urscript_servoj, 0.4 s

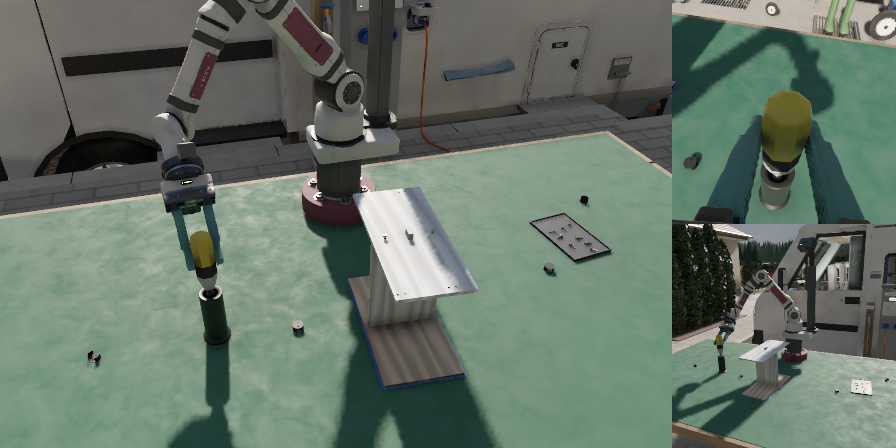R joints 67 33 114 68 63 23, 347 -317 176, 84 7 -54, 9 -100 0, 33. Camera 1079 -308 745, -78 22 -58, 27 96 0
servoj([1.1687, 0.5737, 1.9971, 1.1871, 1.0996, 0.3955])
rq_move(150)

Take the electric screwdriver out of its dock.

servoj([1.1727, 0.3917, 1.9596, 1.0182, 1.1509, 0.6409])
rq_move(254)
